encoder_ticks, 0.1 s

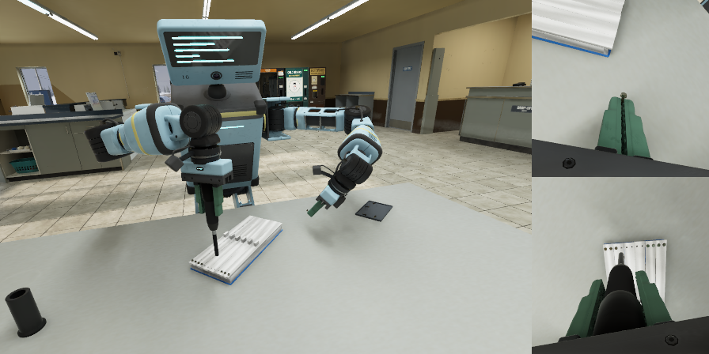R joints 120 16 -79 74 -95 101 94, 590 -80 205, 3 -2 -100, -59 -81 0, 34. L joints 121 53 -111 92 -50 77 -106, 453 247 77, -41 -46 -79, -74 68 -1, 2. Torso joints 378. Base. Camera 1173 -84 474, -92 23 -32, 25 97 -4
3409,2232,1151,2896,967,3194,3113,34,3421,2650,788,3091,1474,2922,844,2,378,0,0,2048

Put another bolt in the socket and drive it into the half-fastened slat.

3409,2232,1151,2896,968,3196,3113,0,3365,2579,832,3011,1570,2946,831,0,377,0,0,2048
